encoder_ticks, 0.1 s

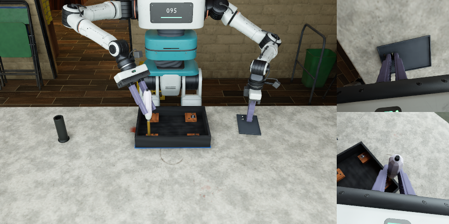R joints 98 39 -108 92 -93 38 -166, 622 -96 183, 48 43 -77, 67 -74 0, 28. L joints 38 56 -45 96 64 -91 -73, 445 361 15, 0 0 -100, 98 -21 0, 10. Torso joints 351. Base. Camera 1538 -31 781, -83 1 -56, 1 100 0
3166,2496,821,3097,985,2479,164,28,2475,2685,1538,3143,2771,1010,1217,10,351,0,0,2048

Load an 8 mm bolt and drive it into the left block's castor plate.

3166,2496,821,3098,984,2479,165,0,2475,2685,1538,3143,2771,1010,1218,0,351,0,0,2048
